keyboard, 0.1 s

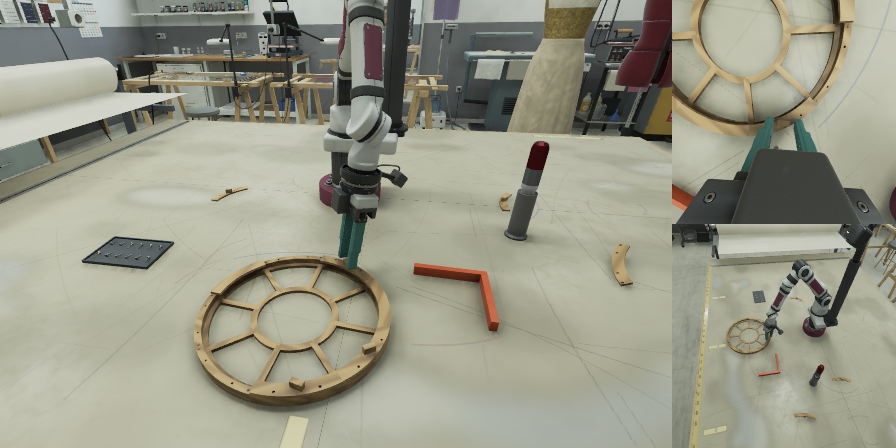R 18 377 540, -13 99 -6, -37 0 93, 30. Camera 418, 0 49 87, 100 1 0

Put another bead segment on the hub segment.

> d6 r8 w6 i1 q1
